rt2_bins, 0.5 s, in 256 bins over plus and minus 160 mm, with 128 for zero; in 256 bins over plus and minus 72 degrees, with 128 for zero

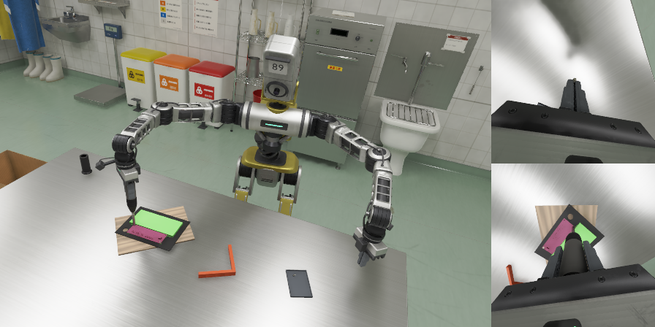R 512 -482 186, 0 0 -100, -72 -69 0, 38. L 561 390 107, -1 0 -100, 87 50 0, 2. Base. Camera 1436 53 986, -84 -10 -53, -17 98 9

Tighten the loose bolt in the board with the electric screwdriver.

0 126 130 131 126 127 128 191 128 128 128 128 128 128 253 128 128 128
